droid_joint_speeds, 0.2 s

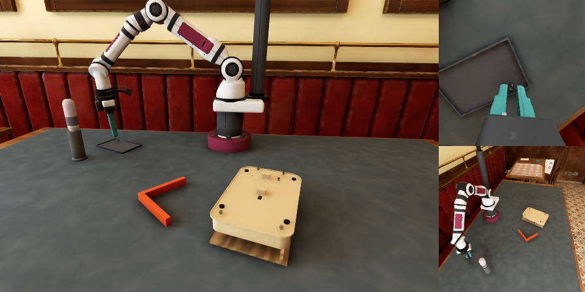R joints 84 49 88 -23 53 -37, 17 -454 42, -11 2 -99, -81 -58 8, 13. Camera 898 12 334, -93 -5 -35, -6 100 1

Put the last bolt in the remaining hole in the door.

[0.03, -0.13, 0.49, 0.08, -0.67, 0.57, 0.84]
